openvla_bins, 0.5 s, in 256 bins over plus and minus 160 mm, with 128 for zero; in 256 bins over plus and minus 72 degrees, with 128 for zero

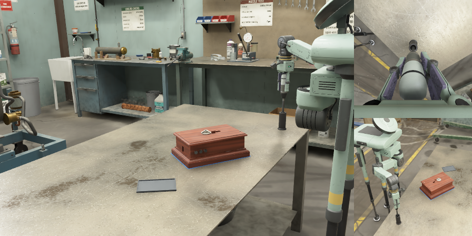R 591 -167 1866, 4 96 26, -26 -24 93, 35. Base. Camera 1359, -3 -96 -27

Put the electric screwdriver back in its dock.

130 181 143 128 128 128 54 128 128 128
